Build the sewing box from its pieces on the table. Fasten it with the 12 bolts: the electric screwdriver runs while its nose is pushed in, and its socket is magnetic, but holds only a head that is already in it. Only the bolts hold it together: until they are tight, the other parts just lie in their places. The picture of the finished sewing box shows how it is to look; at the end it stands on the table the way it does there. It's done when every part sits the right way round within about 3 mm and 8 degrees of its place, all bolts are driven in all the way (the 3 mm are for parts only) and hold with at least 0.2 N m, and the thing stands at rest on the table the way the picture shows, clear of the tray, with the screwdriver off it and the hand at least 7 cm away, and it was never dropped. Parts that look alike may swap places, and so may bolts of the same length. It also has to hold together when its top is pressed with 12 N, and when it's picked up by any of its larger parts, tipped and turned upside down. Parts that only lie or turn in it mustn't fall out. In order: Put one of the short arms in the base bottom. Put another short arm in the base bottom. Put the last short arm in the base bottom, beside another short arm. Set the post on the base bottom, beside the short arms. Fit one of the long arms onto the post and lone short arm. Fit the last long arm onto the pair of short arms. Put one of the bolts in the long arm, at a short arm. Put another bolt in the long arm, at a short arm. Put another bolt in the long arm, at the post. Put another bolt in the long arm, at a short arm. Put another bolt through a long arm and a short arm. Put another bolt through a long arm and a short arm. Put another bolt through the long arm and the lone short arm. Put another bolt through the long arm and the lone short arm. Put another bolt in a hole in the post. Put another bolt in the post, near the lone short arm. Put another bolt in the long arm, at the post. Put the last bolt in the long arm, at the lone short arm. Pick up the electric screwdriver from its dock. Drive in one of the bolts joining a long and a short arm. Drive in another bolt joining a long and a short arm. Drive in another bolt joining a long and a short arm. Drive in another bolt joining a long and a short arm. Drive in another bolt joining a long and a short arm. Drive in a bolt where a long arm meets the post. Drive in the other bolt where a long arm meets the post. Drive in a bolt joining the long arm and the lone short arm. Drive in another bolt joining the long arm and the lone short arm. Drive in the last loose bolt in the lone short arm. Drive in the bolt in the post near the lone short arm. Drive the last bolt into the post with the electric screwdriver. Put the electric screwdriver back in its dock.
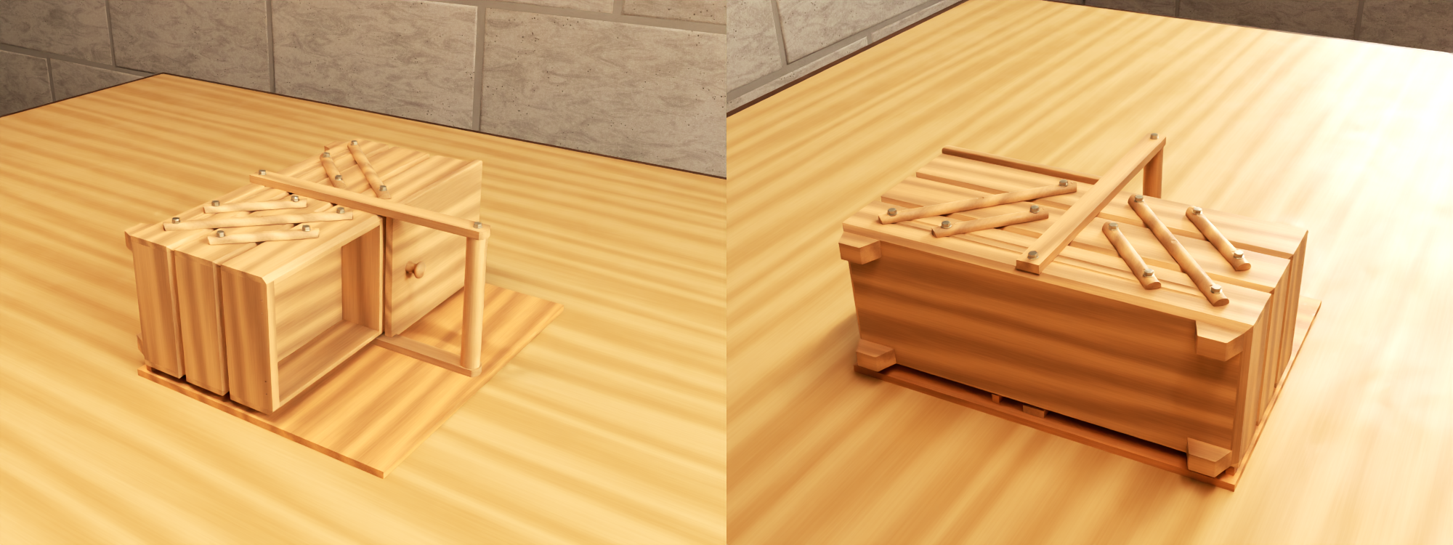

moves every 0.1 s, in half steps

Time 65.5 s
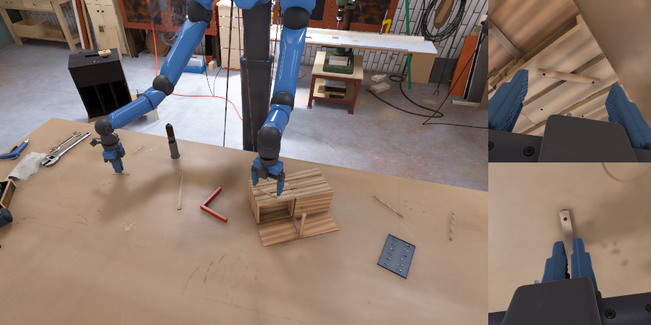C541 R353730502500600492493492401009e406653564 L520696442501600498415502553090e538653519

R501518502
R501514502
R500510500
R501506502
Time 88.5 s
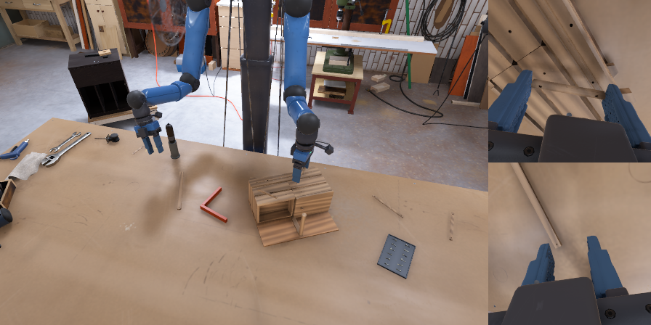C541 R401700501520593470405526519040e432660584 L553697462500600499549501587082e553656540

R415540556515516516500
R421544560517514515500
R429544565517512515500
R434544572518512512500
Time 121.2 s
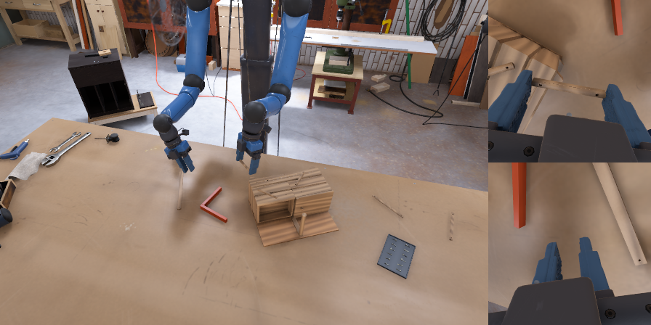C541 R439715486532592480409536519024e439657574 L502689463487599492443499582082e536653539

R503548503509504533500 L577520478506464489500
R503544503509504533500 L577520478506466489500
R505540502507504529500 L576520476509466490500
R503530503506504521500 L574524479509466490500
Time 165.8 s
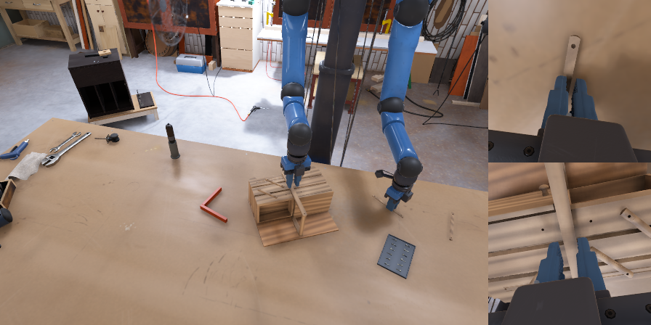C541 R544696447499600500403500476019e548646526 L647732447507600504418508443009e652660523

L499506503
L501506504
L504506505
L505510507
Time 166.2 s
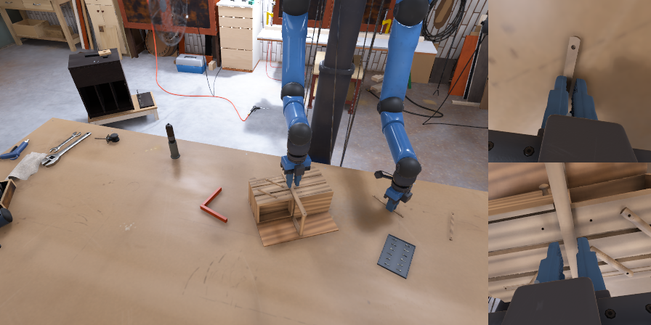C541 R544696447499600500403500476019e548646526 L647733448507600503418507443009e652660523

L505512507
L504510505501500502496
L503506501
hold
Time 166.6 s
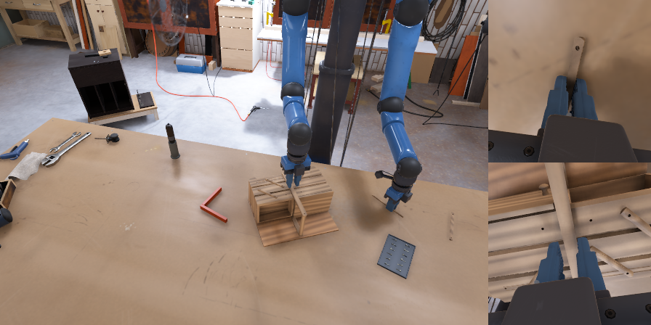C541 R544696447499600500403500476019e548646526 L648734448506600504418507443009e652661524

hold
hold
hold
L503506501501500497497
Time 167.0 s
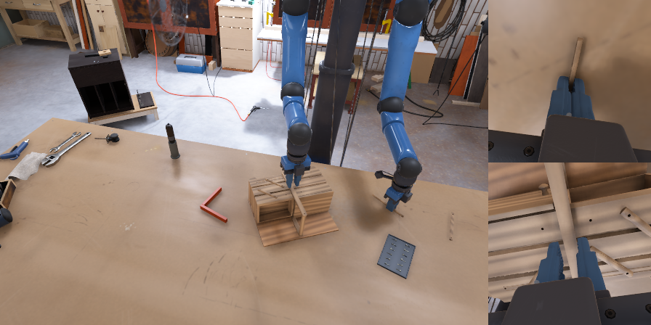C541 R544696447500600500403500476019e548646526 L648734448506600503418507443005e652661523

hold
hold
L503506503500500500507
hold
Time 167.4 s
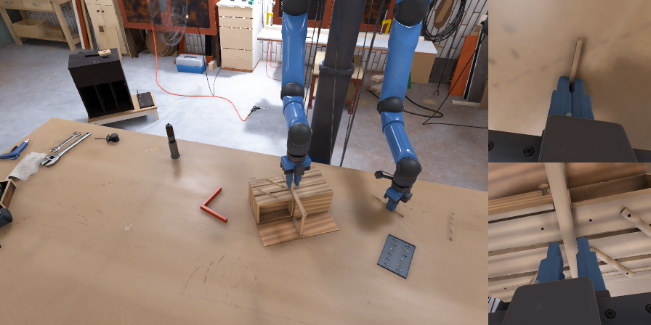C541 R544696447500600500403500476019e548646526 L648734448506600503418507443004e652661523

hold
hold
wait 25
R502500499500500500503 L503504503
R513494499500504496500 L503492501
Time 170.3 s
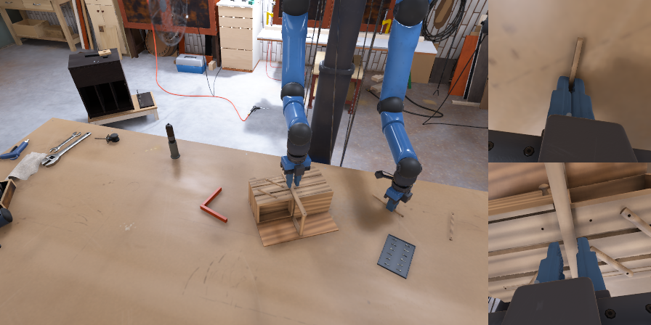C541 R544696447500600500403500476019e548646526 L648734448506600503418506443004e652661524

R528486500501510491500 L503474501
R548474500499516487500 L495460498499502503500
R565464502499522481500 L487456499497506510500
R576460502499526477500 L472458494497512519500
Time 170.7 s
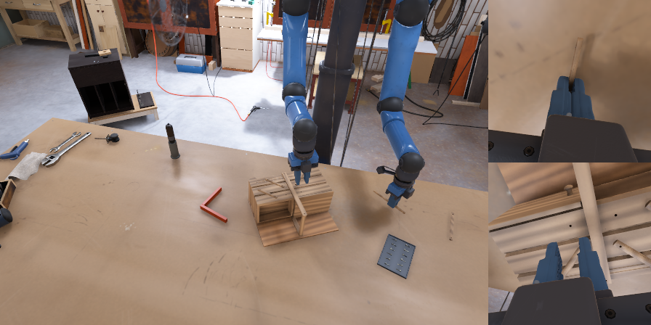C541 R554691447509600499401509488022e550646526 L647727448503600502417504445004e653661525

R580458500499528477500 L455464490497516525500
R581458498499528477500 L450470488497518529500
R581458498500528474500 L449470486496518532500
R581460498500528474500 L447468487495518530500
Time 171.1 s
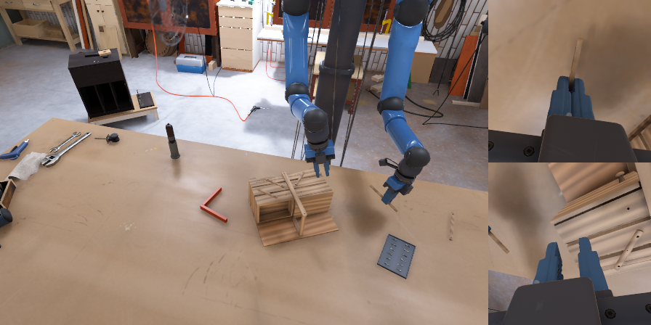C541 R572682446527596495404527509022e553646526 L636719445482598500412484456004e653661524

R577464497499526477500 L446468489495518530500
R568480497499520481500 L447468491496518532500
R552502496498514486500 L449468490495518530500
R537520496501508491500 L449468490495520530500
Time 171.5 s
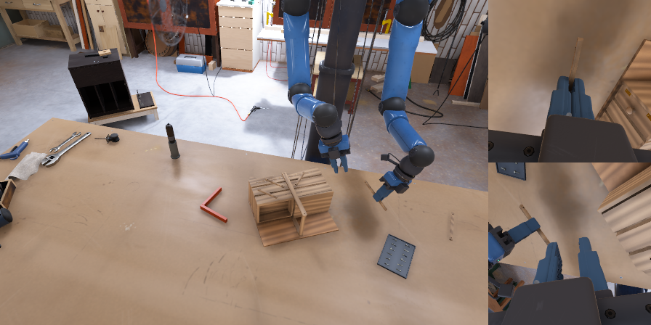C541 R587678446539591489412541524022e556647528 L624712443461592500412463470004e653660522

R522528496 L446466489495520530500
R511518496 L448464489495518530500
R502506499 L449464490495518530500
L451464490496518532500
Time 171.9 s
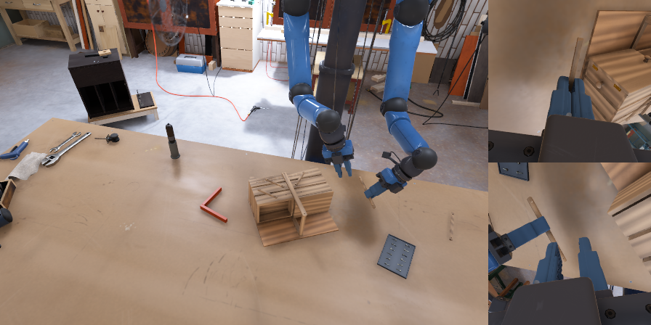C541 R590682445540591489413542525022e557648528 L613705440441581504420443484004e653658517

L451464490496518532500
L451464492495518530500
R500500500 L452466493495518530500
L451464492495518530500
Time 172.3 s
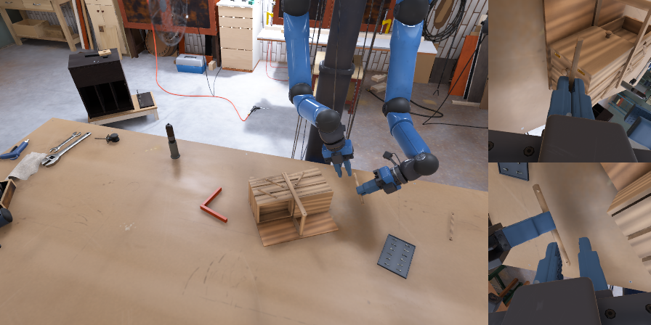C541 R590682445540591489413542525022e557648528 L602697438425565511434425497004e652655511

L450464494495518530500
L454464493494518528500
L460466492493516526500
L467474494496512521500
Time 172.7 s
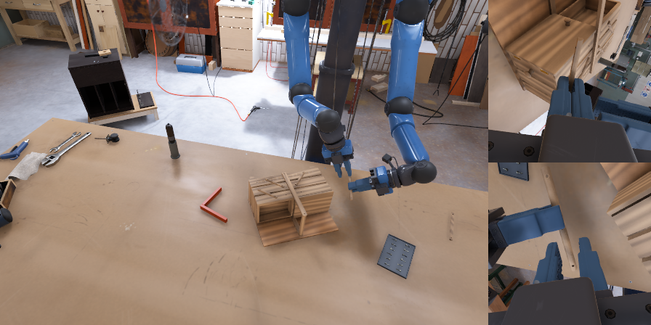C541 R590682445540591489413542525022e557648528 L592690436415549519452413508004e650650503

L477484496497510514500
L487492499499506507500
hold
hold
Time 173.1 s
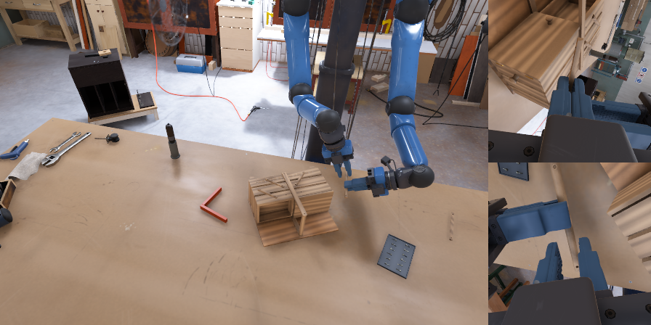C541 R590682445540591489413542525022e557648528 L588688436413543523458410512004e649648500

hold
hold
hold
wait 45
R502508499
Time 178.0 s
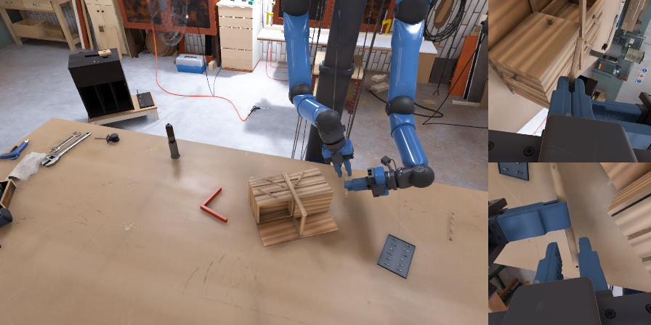C541 R590682445540591489413542525022e557648528 L588688436413543523458410512004e649648500

R506516498500500500493
R507520497
R507520497
R506518500
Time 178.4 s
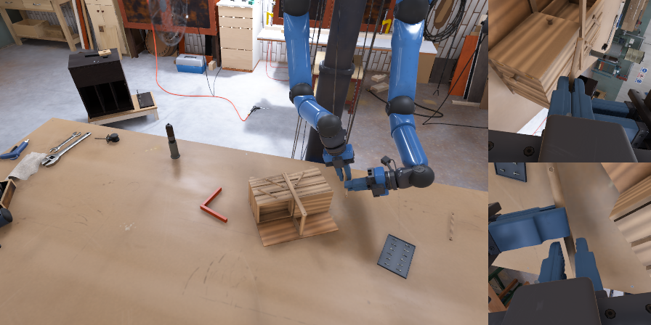C541 R591686444540591489413542525015e558648529 L588688436413543523458410512004e649648500

R506514500
hold
hold
hold
R500500500
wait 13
R500500500500500500495
hold
hold
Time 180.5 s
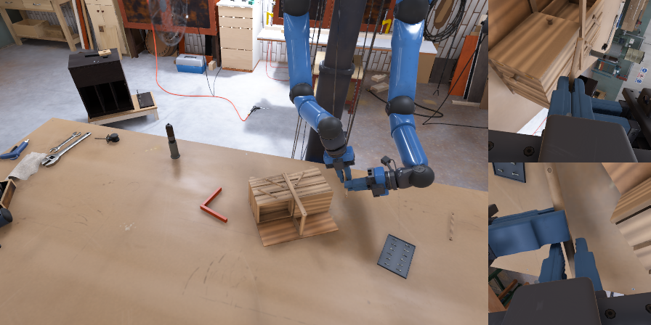C541 R592688444540591489413542525015e558648529 L588688436413543523458410512004e649648500

R501498502500500500505
hold
R500500500500500500515
R500500500
R500500500500500500497
hold
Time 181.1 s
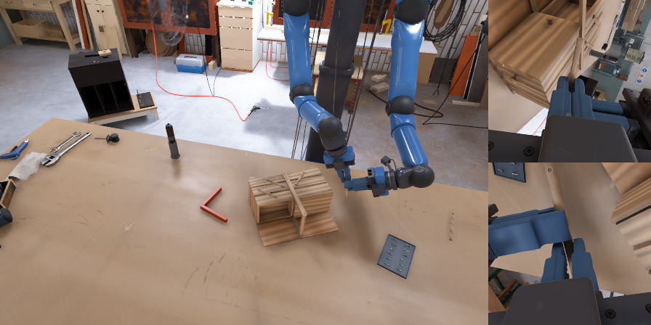C541 R592688444540591489413542525011e558648529 L588688436413543523458410512004e649648500

hold
hold
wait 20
L501500502500500500515
L501500502500500500512
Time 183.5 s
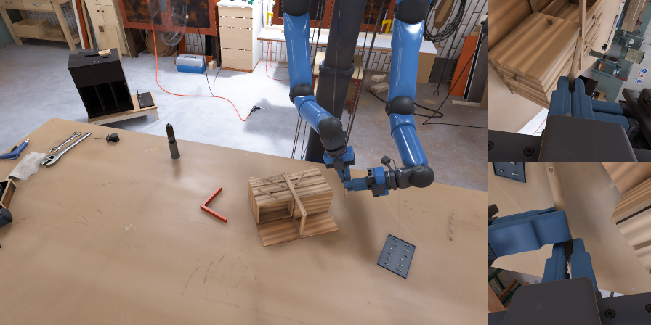C541 R592688444540591489413542525009e558648529 L588688436413543522458410512004e649648500

hold
hold
hold
L500498500
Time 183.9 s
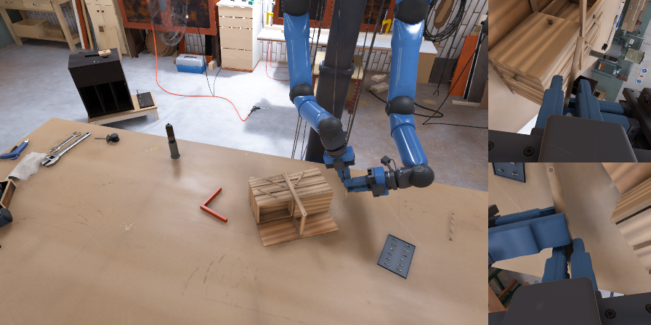C541 R592688444540591489413542525009e558648529 L588688436413543523458410512016e649648500

R496500501 L504496499
R485504506 L517490495
R473506513501502504500 L537484491500500500523
R461498520505508513500 L559480487500500496500
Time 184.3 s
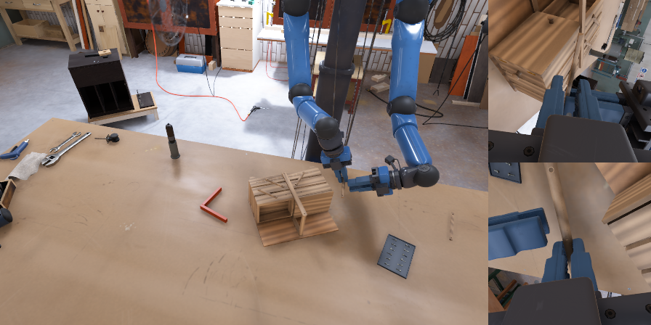C541 R589689445539591489412541525009e557649530 L593686435413543523458410512016e651648500

R453488528508512520500 L581482487498500490500
R447488534512514523500 L594502492496500480500
R444498538512516525500 L599526499495500472500
R442514538513516527500 L600536501493500466500
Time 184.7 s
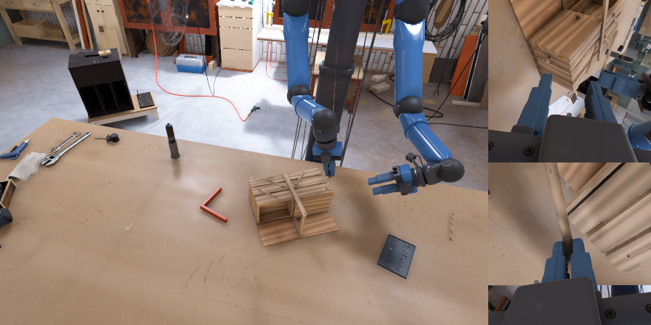C541 R577687452522597493410523537009e556651533 L612686433420556521446417513039e657648500

R442528538513516527500 L597538500494500464500
R446536537512514523500 L597538500494500464500
R453538532509512522500 L599538499494502464500
R467530524507510517500 L600540501493502462500
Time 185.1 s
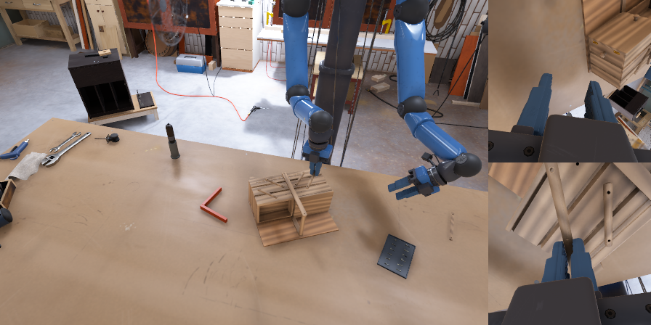C541 R565694460504600499412504548009e556654538 L634695433437576518426435517039e662649501

R480518515504506511500 L600538501491500463500
R492508507 L598538504492500464500
R499502503 L598536502494500464500
L600536501493500462500
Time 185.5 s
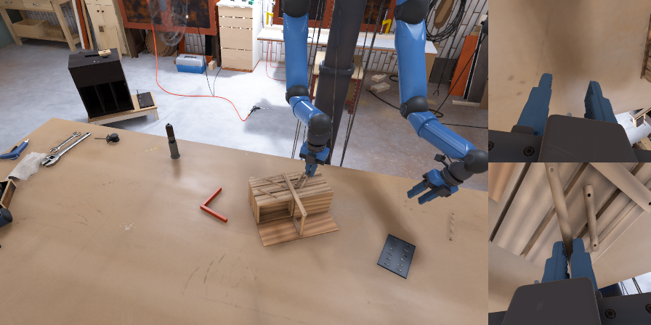C541 R563697462499600501414498550009e556654539 L656703434460591514411458520039e665650503

L601534500493500462500
L603532499493500462500
L601530498492500464500
L597532500492500464500
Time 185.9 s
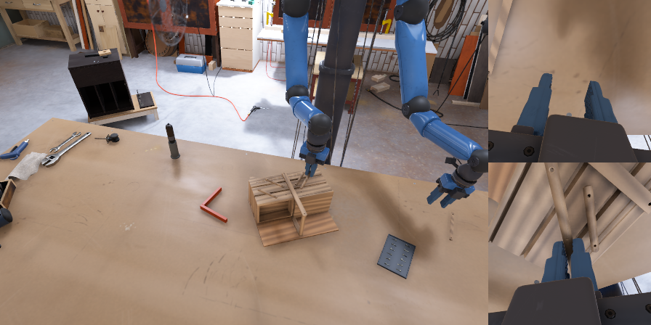C541 R563697462499600501414498550009e556654539 L679710434486599509403485521039e668651505

L586532500494502468500
L563524501495502476500
L539514501496500484500
L518506501498500490500
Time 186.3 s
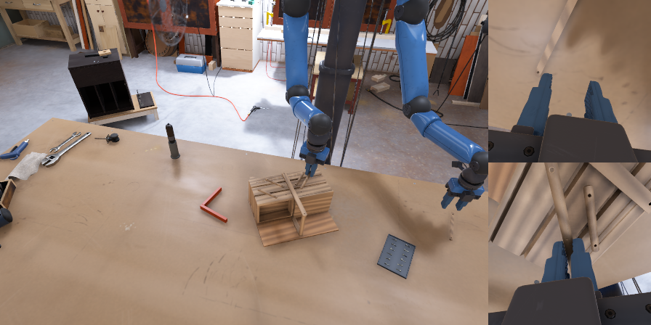C541 R563697462499600501414498550009e556654539 L693715434504600505402503521039e669652507

hold
hold
L500500500
hold
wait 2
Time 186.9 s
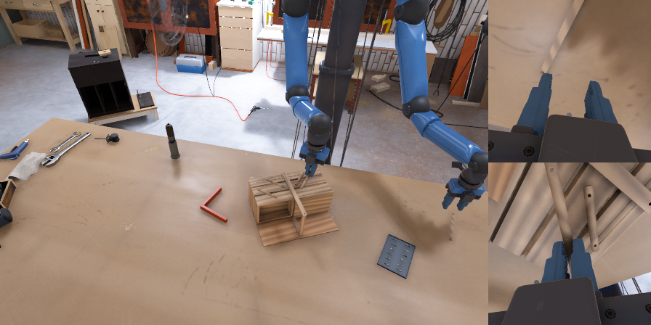C541 R563697462499600501414498550010e556654539 L694715434506600505402505522039e669652507

hold
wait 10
R500508500
R500524500
R500530500
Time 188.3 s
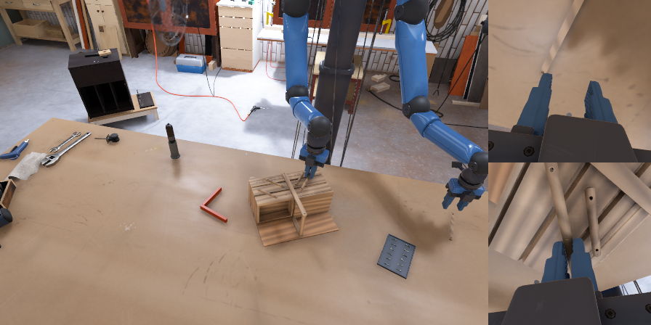C541 R563700462499600502414498550010e556655539 L694715434506600505402505522039e669652507

R500526500
R500516500
hold
hold
hold
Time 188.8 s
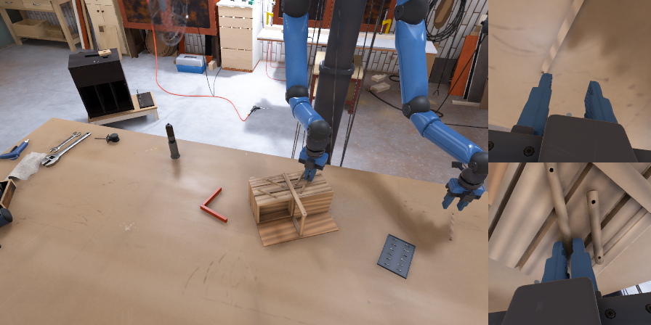C541 R563703462499600501414498550009e555655540 L694715434506600505402505522039e669652507

hold
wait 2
R500500500500500500503
R500500500500500500497
hold
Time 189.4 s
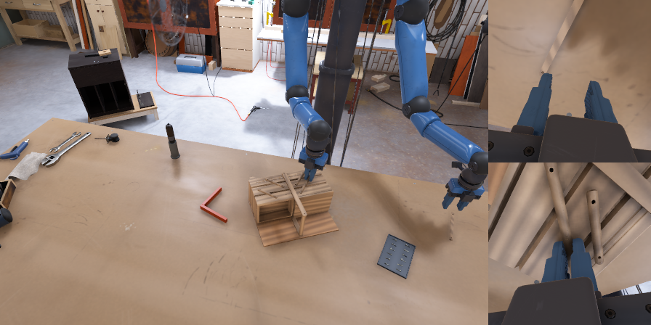C541 R563703462499600501414498550010e555655540 L694715434506600505402505522039e669652507

hold
R500500500500500500497
R498500501500500500497
hold
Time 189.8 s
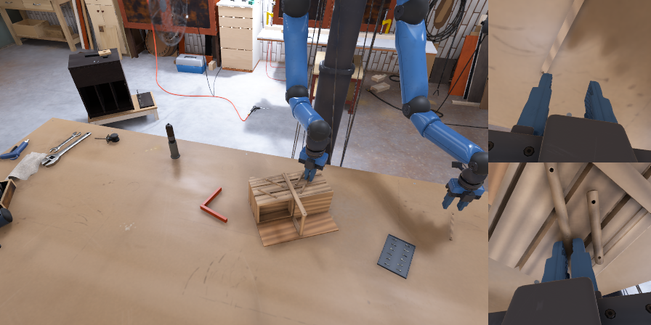C541 R563703462499600501414499550010e555655540 L694715434506600505402505522039e669652507

hold
R500500500500500500507
hold
R500500500500500500515
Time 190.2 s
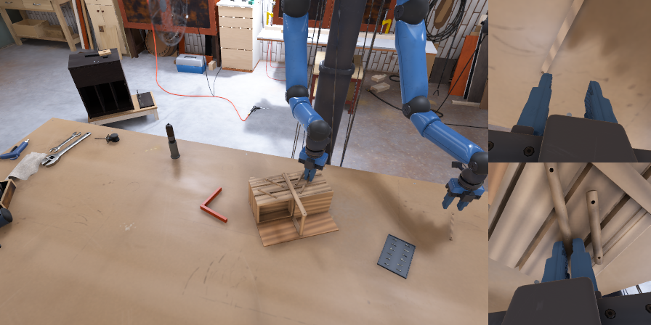C541 R563703462499600501414499550009e555655540 L694715434506600505402505522039e669652507

R500500500500500500506
hold
hold
hold
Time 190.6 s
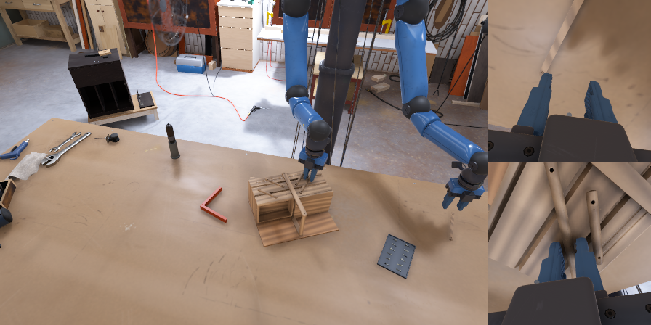C541 R563703462499600501414499550015e555655540 L694715434506600505402505522039e669652507

hold
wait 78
R500494500 L501502497500502500470
R500480500 L501508491498506501500
R500470500 L502518484496512501500
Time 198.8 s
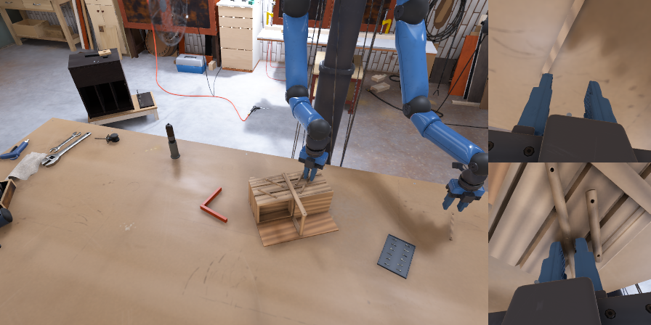C541 R563701462499600501414499550015e555655539 L694716433506600505403505524031e669651506

R501468502 L502530478496518501500
R501476502 L503538471494524500500
R500488500 L504540466494526500500
L504540468494526500500
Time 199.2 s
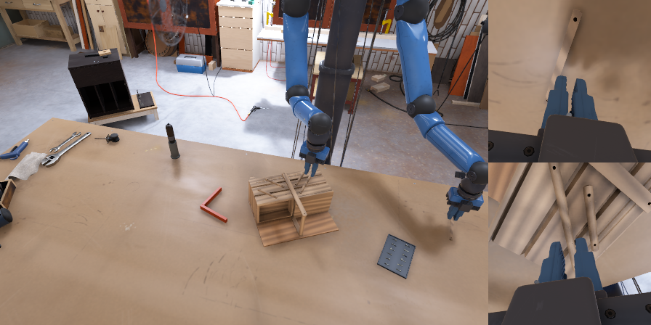C541 R563696462499600501414499550015e556654539 L695724427506600500408505539009e670647501

R500500500 L504538473494522500500
L503534481496516500500
L503526490
L501518497497502499500
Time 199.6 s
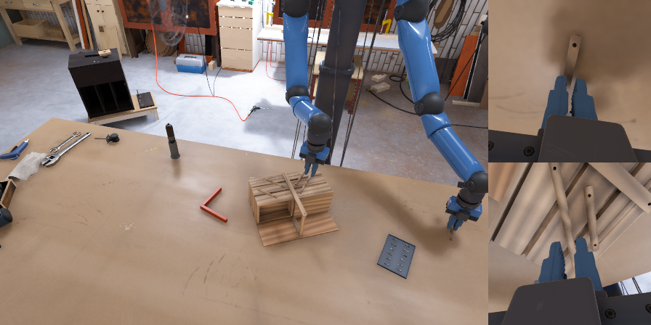C541 R563696462499600501414499550015e556654539 L695732423506600497414507550009e672642494

L500510500
L503506501
L504504499
L506506498
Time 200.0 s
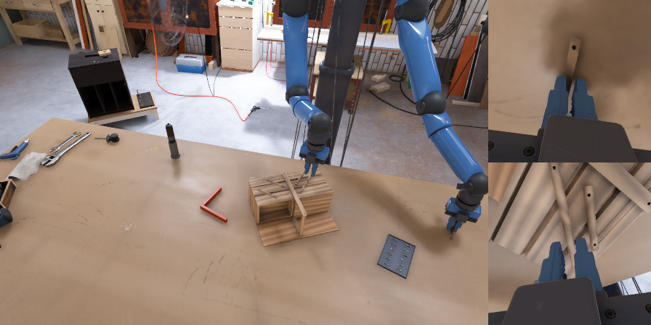C541 R563696462499600501414499550015e556654539 L696733423506600496414508550009e673640493

L506508498
L504508499
hold
L502504499500500500496
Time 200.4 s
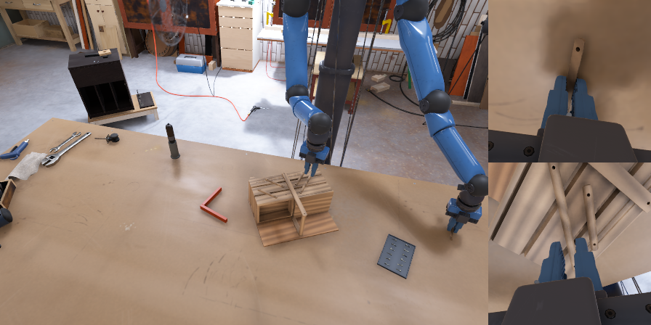C541 R563696462499600501414499550015e556654539 L697734422506600496414507550009e674638491

hold
hold
hold
hold
